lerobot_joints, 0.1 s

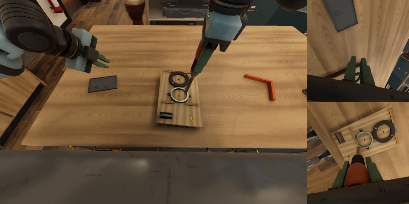R joints 138 34 -82 107 -72 100 1, 457 -124 254, 1 3 -100, 97 -26 0, 37. L joints 122 57 -81 121 74 -68 -43, 546 191 177, 49 -29 -82, 79 -25 56, 11. Torso joints 331. Base. Camera 206 1 455, 51 1 -86, 1 -100 0
{"right_j1.pos": 138.5, "right_j2.pos": 34.2, "right_j3.pos": -82.0, "right_j4.pos": 107.4, "right_j5.pos": -71.7, "right_j6.pos": 100.2, "right_j7.pos": 0.9, "right_grip.pos": 33, "left_j1.pos": 121.8, "left_j2.pos": 56.5, "left_j3.pos": -81.4, "left_j4.pos": 120.8, "left_j5.pos": 74.1, "left_j6.pos": -68.2, "left_j7.pos": -43.1, "left_grip.pos": 10, "t1.pos": 330.8, "forward.pos": 0.0, "left.pos": 0.0, "turn_left.pos": 0.0}

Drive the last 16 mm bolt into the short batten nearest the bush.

{"right_j1.pos": 139.9, "right_j2.pos": 37.1, "right_j3.pos": -83.1, "right_j4.pos": 109.2, "right_j5.pos": -70.8, "right_j6.pos": 99.8, "right_j7.pos": -0.3, "right_grip.pos": 0, "left_j1.pos": 122.4, "left_j2.pos": 55.8, "left_j3.pos": -82.3, "left_j4.pos": 117.6, "left_j5.pos": 76.2, "left_j6.pos": -72.3, "left_j7.pos": -27.8, "left_grip.pos": 10, "t1.pos": 325.4, "forward.pos": 0.0, "left.pos": -0.1, "turn_left.pos": 0.0}
